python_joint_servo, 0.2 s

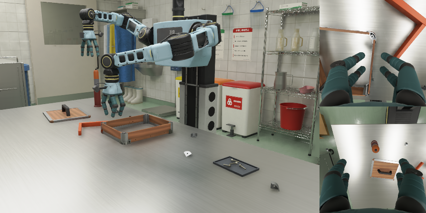R joints 26 114 -16 113 -66 92 105, 351 -436 314, 0 0 -100, 0 100 0, 112, tips 19 -66 131, 19 66 131, -19 66 131, -19 -66 131. L joints 79 23 -94 84 -100 80 -25, 495 63 78, 1 0 -100, 5 -100 0, 34, tips 18 25 131, 19 -25 131, -19 -25 131, -19 25 131. Torso joints 681. Base. Camera 1087 1112 366, -62 -76 -22, -77 63 -1
right.servo_j([0.448, 1.986, -0.274, 1.980, -1.147, 1.604, 1.837])
right.gripper.move(0.112)
right.move_thumb(0.019, -0.066, 0.131)
right.move_index(0.019, 0.066, 0.131)
right.move_middle(-0.019, 0.066, 0.131)
right.move_ring(-0.019, -0.066, 0.131)
left.servo_j([1.371, 0.393, -1.643, 1.460, -1.744, 1.401, -0.431])
left.gripper.move(0.034)
left.move_thumb(0.018, 0.025, 0.131)
left.move_index(0.019, -0.025, 0.131)
left.move_middle(-0.019, -0.025, 0.131)
left.move_ring(-0.019, 0.025, 0.131)
torso.move(0.681)
base.move(0.000, 0.000, 0.000)

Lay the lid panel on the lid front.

left.servo_j([1.377, 0.392, -1.639, 1.459, -1.737, 1.410, -0.434])
left.move_thumb(0.018, 0.026, 0.130)
left.move_middle(-0.019, -0.025, 0.132)
